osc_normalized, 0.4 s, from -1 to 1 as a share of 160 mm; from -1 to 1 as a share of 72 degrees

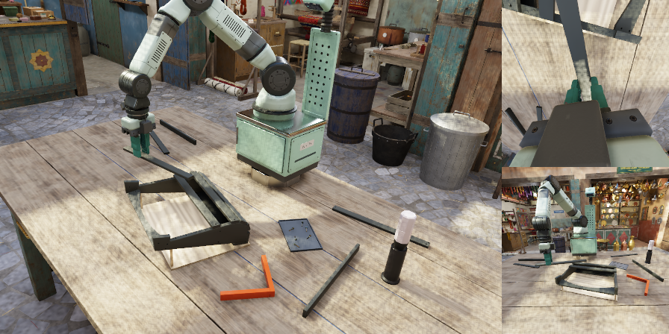R 449 -196 161, 0 0 -100, 99 14 0, 23. Camera 998 838 713, -63 -62 -47, -71 70 5

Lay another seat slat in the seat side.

[0.031, 0.526, -0.011, 0.000, 0.002, -0.160, 0.79]
